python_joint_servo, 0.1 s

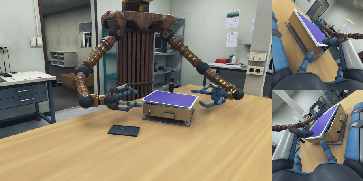R joints 70 49 -86 70 141 -83 79, 666 -285 881, 10 100 0, 0 0 -100, 38, tips 0 -33 176, 137 0 165, 0 25 175, -134 0 168. L joints 47 49 -77 54 140 -89 76, 716 167 864, -10 -99 0, 0 0 100, 54, tips 0 38 179, 146 0 158, 0 -36 178, -146 0 158. Torso joints 300. Base. Camera 1654 -654 1198, -91 34 -25, 35 94 1
right.servo_j([1.230, 0.853, -1.501, 1.218, 2.465, -1.445, 1.381])
right.gripper.move(0.038)
right.move_thumb(0.000, -0.033, 0.176)
right.move_index(0.137, 0.000, 0.165)
right.move_middle(0.000, 0.025, 0.175)
right.move_ring(-0.134, 0.000, 0.168)
left.servo_j([0.821, 0.862, -1.338, 0.942, 2.442, -1.548, 1.326])
left.gripper.move(0.054)
left.move_thumb(0.000, 0.038, 0.179)
left.move_index(0.146, 0.000, 0.158)
left.move_middle(0.000, -0.036, 0.178)
left.move_ring(-0.146, 0.000, 0.158)
torso.move(0.300)
base.move(0.000, 0.000, 0.000)

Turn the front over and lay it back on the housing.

right.servo_j([1.212, 0.836, -1.499, 1.192, 2.449, -1.445, 1.357])
right.gripper.move(0.055)
right.move_thumb(0.000, -0.038, 0.179)
right.move_index(0.144, 0.000, 0.160)
right.move_middle(0.000, 0.037, 0.179)
right.move_ring(-0.142, 0.000, 0.161)
left.servo_j([0.821, 0.862, -1.339, 0.943, 2.440, -1.549, 1.324])
left.gripper.move(0.056)
left.move_index(0.146, 0.000, 0.157)
left.move_middle(0.000, -0.038, 0.179)
